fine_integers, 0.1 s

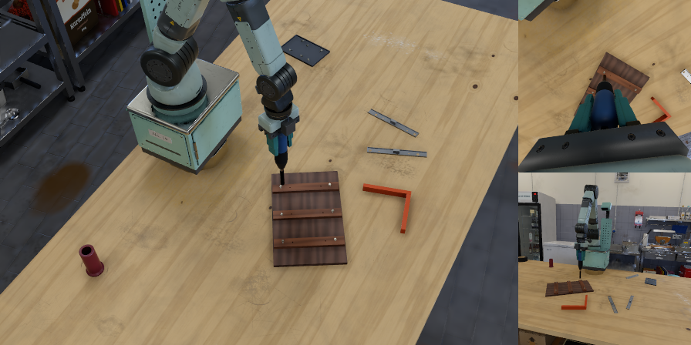R 316 -30 203, 0 0 -100, 34 94 0, 36. Camera 917 -1001 1465, -37 53 -77, 86 51 -6
31634,-3021,20275,5415,30911,-61,3583

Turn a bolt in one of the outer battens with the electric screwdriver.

31621,-3033,20367,5422,30933,64,0
